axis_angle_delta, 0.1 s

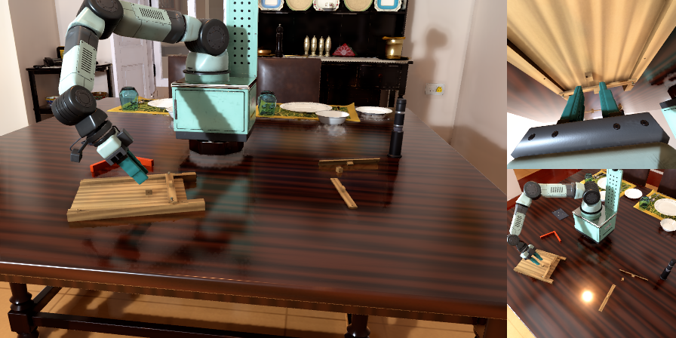R 488 -88 66, -23 56 -80, -94 -35 2, 30. Camera 1437 313 429, -94 -12 -33, -13 99 1

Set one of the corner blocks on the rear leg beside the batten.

position: 0.1 0.0 -1.3; rotation: 0.99 0.07 -0.10 5.0
